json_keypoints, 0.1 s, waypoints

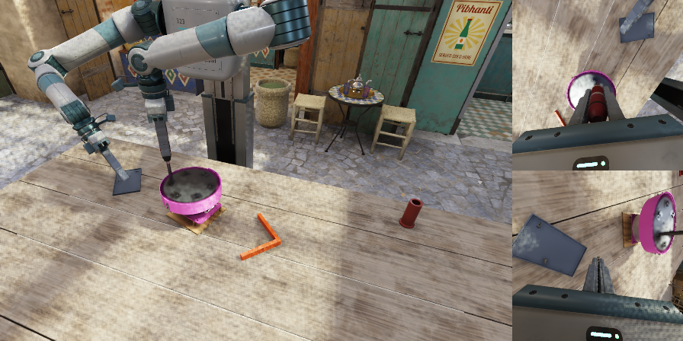R 525 -115 80, 9 58 -81, 46 70 55, 3. L 532 91 247, -1 -1 -100, -82 -57 1, 30. Base. Camera 1125 577 698, -76 -26 -59, -33 94 2
{"right": {"points": [514.2, -184.7, 177.5, 520.2, -123.1, 74.1, 530.5, -107.3, 86.6]}, "left": {"points": [533.3, 92.0, 367.4, 511.6, 77.0, 247.8, 552.3, 105.4, 247.1]}, "base": [0.0, 0.0, 0.000]}

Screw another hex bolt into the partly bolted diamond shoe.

{"right": {"points": [526.8, -187.6, 159.1, 521.9, -89.5, 89.0, 542.7, -82.5, 101.9]}, "left": {"points": [533.6, 91.3, 364.5, 515.6, 80.0, 244.8, 548.1, 102.7, 244.3]}, "base": [-0.1, -0.3, 0.000]}
